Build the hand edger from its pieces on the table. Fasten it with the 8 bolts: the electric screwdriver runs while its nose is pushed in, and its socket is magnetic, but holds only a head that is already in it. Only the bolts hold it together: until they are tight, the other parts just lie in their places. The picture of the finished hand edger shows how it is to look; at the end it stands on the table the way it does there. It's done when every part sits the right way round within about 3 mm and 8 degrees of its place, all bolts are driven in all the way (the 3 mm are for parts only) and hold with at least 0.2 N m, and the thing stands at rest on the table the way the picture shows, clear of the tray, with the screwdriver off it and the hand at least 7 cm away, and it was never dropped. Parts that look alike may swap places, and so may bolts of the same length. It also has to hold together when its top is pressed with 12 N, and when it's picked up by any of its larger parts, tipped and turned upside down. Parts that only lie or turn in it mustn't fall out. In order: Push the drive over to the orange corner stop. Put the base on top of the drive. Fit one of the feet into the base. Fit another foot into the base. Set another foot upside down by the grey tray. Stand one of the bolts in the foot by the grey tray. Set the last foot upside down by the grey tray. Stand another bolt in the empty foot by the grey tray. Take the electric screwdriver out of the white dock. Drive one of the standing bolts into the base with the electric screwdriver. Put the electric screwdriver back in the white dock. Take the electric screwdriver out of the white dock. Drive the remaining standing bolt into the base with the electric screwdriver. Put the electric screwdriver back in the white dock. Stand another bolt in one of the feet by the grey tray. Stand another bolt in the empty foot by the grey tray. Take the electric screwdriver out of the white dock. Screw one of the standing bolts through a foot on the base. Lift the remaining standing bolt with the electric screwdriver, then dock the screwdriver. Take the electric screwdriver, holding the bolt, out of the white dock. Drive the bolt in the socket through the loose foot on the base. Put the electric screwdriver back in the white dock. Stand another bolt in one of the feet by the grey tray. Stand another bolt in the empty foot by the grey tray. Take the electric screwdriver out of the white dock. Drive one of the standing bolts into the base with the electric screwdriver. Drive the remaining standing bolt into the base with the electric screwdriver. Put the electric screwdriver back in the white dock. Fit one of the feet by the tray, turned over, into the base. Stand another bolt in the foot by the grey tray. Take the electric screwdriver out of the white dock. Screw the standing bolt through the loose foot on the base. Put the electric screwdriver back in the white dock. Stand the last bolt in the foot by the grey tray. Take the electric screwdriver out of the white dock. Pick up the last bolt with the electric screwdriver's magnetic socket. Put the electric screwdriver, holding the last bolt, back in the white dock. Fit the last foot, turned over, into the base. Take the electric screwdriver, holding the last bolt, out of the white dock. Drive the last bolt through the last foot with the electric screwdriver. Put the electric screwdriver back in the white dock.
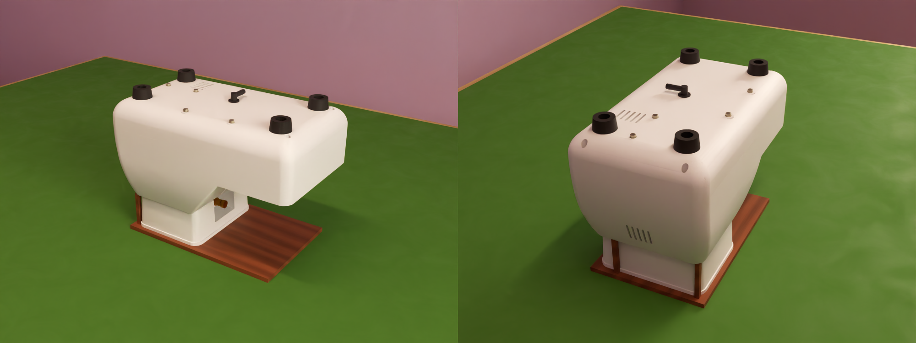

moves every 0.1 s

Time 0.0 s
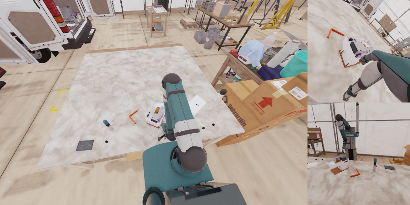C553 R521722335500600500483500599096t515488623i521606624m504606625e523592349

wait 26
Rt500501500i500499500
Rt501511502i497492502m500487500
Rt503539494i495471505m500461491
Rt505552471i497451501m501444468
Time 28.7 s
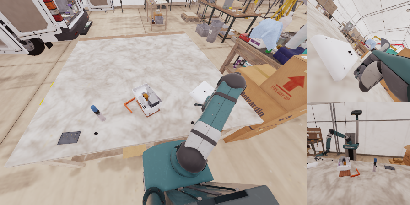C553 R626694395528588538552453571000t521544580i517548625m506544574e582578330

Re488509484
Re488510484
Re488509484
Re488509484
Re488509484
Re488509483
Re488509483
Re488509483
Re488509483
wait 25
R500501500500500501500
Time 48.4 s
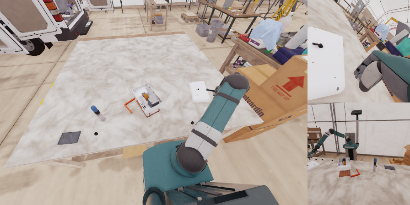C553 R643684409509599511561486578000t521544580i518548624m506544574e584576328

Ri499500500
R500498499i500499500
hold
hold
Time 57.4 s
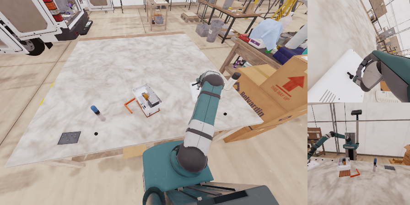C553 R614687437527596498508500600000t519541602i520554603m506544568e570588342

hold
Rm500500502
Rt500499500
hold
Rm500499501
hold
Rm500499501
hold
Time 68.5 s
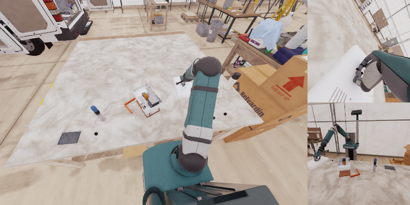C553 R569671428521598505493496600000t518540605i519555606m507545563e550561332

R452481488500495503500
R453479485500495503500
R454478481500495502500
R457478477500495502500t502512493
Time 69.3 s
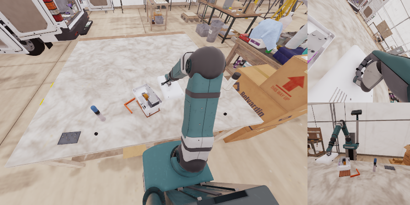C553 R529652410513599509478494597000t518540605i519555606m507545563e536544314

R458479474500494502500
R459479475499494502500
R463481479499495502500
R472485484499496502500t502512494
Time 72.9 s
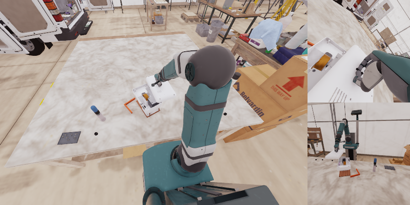C553 R510643398508599510468493595000t518540605i519555606m507545563e531537300

hold
hold
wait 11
R493500500500498500500
R482500500500496500500
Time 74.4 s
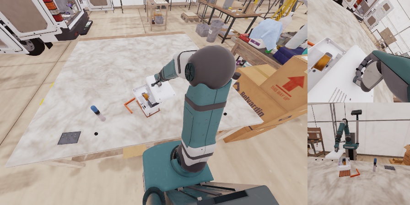C553 R508643398508599510467493594000t518540605i519555606m507545563e531537300

R472501500500494500500
R466501501500493500500
R463500501500493500500
R461499500500493500500
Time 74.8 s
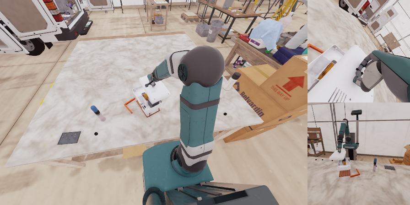C553 R495643399508599510458494591000t518540605i519555606m507545563e527538302

R464500498500494501500
R470502495499495501500
R478506494499497501500
R485512494499499502500
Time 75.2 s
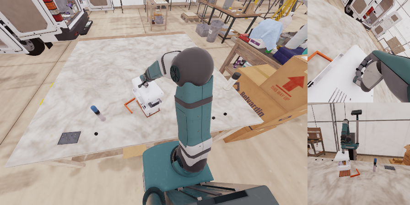C553 R482645398506599510452494587000t518540605i519555606m507545563e523540304

R491517496
R496520498
R501518499
R503513500
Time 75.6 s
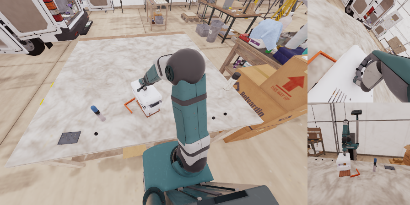C553 R480653396505599509452494587000t518540605i519555606m507545563e520542308

R505509501501500499500
R506507500
R505507500
R502508499
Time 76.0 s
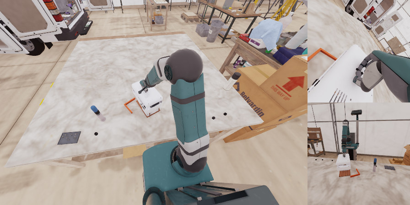C553 R482657397505599510452494587000t518540605i519555606m507545563e520544310

R501506499
R501502500
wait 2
Ri503486488
hold
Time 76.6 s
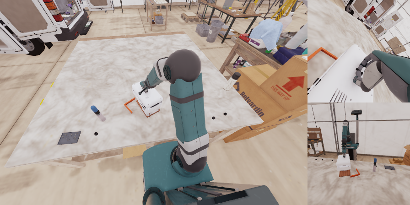C553 R482659396505599510452494587000t518540605i519555606m507545563e519544311

hold
Rt502511495i503486488
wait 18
Rt503511496
hold
hold
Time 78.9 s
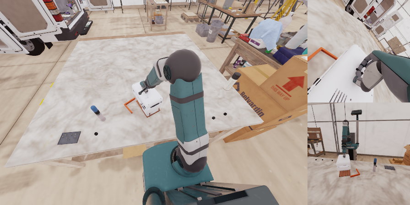C553 R482659396505599510452494587000t518540605i519555606m507545563e519544311

hold
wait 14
R502500501
R502501502499500499500
R502502502498500499500
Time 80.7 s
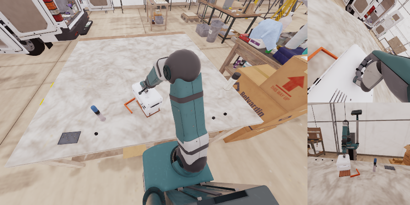C553 R482659397506599509452495587000t518540605i519555606m507545563e519544312

R502503502
R503503502
R503503501
R503503501
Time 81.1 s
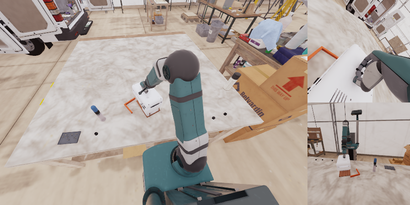C553 R482660397506599508452496587000t518540605i519555606m507545563e519545313

R502504501
R502505501
R503505501
R502504501
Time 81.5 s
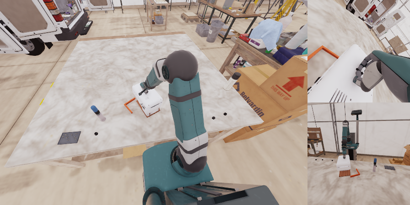C553 R482662397506599508452496587000t518540605i519555606m507545563e519546314

R502504501
R501504501
R501504501i504485487
R501504501
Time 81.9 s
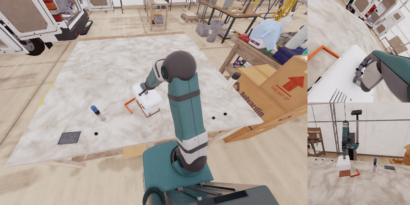C553 R482664397506599508451496587000t518540605i519555606m507545563e518547315

R501504501
hold
hold
hold
hold
hold
hold
hold
hold
Rt503510497
hold
hold
hold
hold
hold
hold
hold
hold
hold
hold
hold
hold
hold
hold
hold
hold
hold
hold
Rt502510497
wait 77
Rt502510498
hold
hold
hold
hold
hold
hold
hold
hold
hold
hold
hold
hold
hold
R501503500
R501502500
R500501500
hold
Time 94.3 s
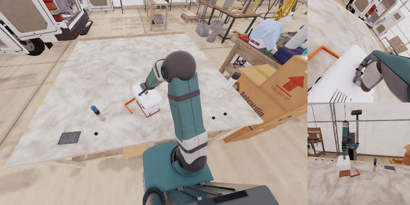C553 R481664397506600508452496587000t518540606i519555606m507545563e518547315

R500501499
R499501499
hold
hold
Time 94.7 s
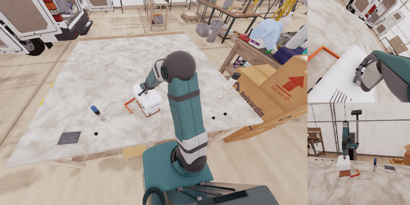C553 R481664397506600508451496587000t518540606i519555606m507545563e518547315

R500501499
R501501498
R502501497
hold
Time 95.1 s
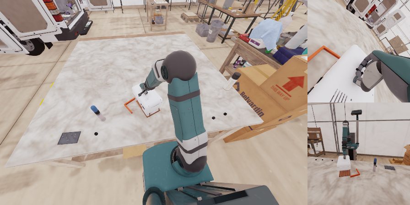C553 R481664396506600508451496587000t518540606i519555606m507545563e518547314

R502500500t503510497
Ri504485486
R502499501
R502500503
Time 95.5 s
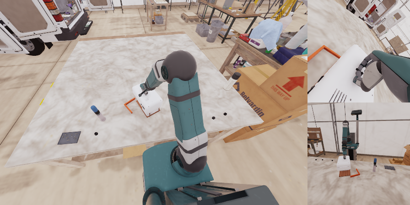C553 R482664396506600508451496587000t518540606i519555606m507545563e518546314

R501501503
R499501503
hold
R499499502
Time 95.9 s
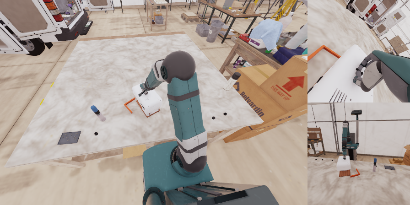C553 R481665397506600508451496587000t518540606i519555606m507545563e518547315

R498499501
R498500500
R498501500
hold
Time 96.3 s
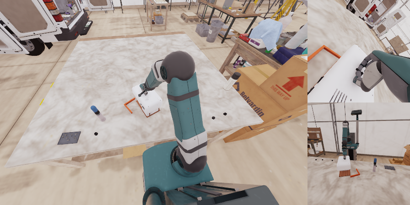C553 R480665396506600508451496587000t518540606i519555606m507545563e517547315

R500501501
hold
hold
hold
hold
hold
hold
hold
R500501501
R500502501
hold
R500503501
hold
hold
hold
hold
hold
hold
hold
hold
hold
hold
hold
hold
hold
hold
hold
Ri504485487
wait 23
Rt502506498i502491493
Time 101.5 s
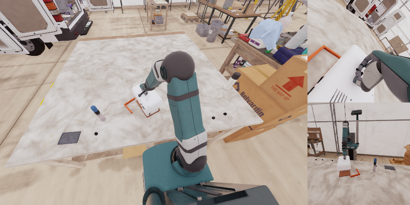C553 R481665396506600508451496587000t518540606i519555606m507545563e517547316

Rt500501500i500499500
Rt500498500i499502500
Rt500497501i499503500
hold
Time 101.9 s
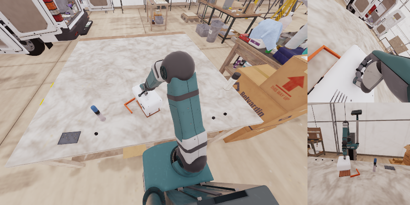C553 R481665396506600508451496587000t517537605i519557606m507545563e517547316

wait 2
Rt500497502
Rt500489501i499508501m500499503
Rt500487501i498509501m500498507
Rt500487502i498509501m500498507
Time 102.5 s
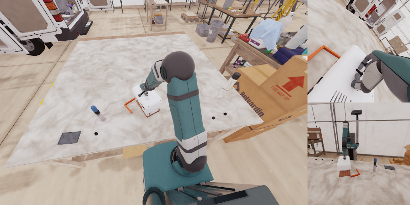C553 R481665397506600508451496587010t517529605i518564607m507543567e517547316

Rt500491502i499506501m500499507
R500499499500499499500t500493501i499504501m500501505
R500493499t500494501
R499486500501497498500t500503500i501496499
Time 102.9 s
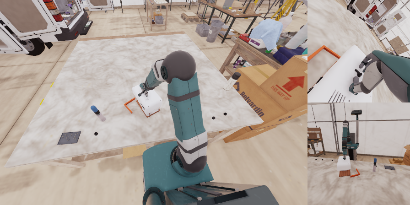C553 R481663396507599508450496587021t517521606i517569608m507544573e518547314

R499482500502493495500t500511498i501491497m500500498
R499481500503490493500t501516496i503486495m500500497
R500480501504488492500t501513496m500500497
R500482501504489492500t500495502i499507503m499500502
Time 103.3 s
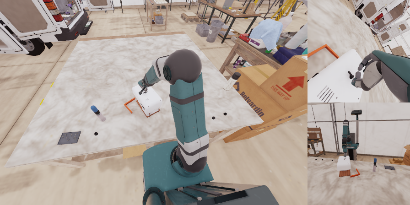C553 R481655397516598515437498578000t518537603i520556603m507544570e519544310

R500486501502492494500m499500504
R500491500501495497500
hold
hold
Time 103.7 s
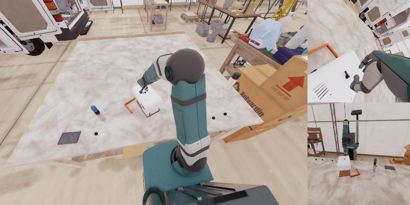C553 R481651397519597518432500574014t517527606i518567608m506544574e520542308

R500500500500500500500
hold
R500500500
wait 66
Rt500498504i499503505m500500503
Rt500489513i499514514m499503519
Rt502479517i502527516m499523541
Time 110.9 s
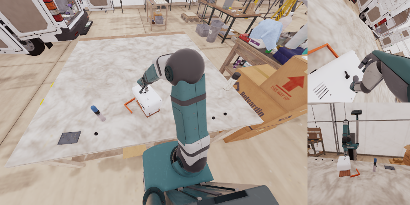C553 R481652397519597518432500574017t518525609i517570611m506544577e520542308

Rt499468512i504530510m500546544
Rt500472504i504520503m501558529
Rt498483499i505510499m501536509
Rt498494499i504504499m501521501
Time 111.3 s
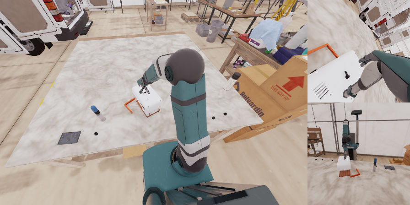C553 R481652397519597518432500574092t518491624i521603625m506594626e520542308

Rt498498500
hold
hold
hold
hold
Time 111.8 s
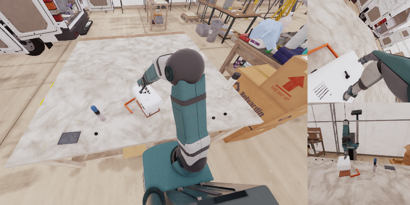C553 R481652397519597518432500574096t516488623i524603625m506606626e520542308

R498501498t500502501i500501500m500497500
R491505491499499501500
R482510483499497501500t500505501i500496500m500495499
R474514476499495501500t500506501m500496500
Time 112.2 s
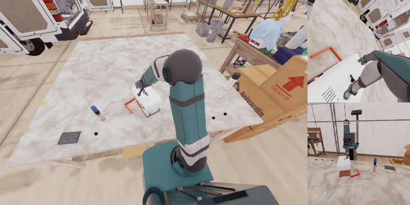C553 R475655392517597517430500572095t515491624i524600626m506602625e518542307

R468516471498495502500t500506501i500495500m500490500
R464517468498494503500i500495500m500495500
R462516467498494503500t500509500i500489500m500489500
R461516467498494503500i500495500m500495500
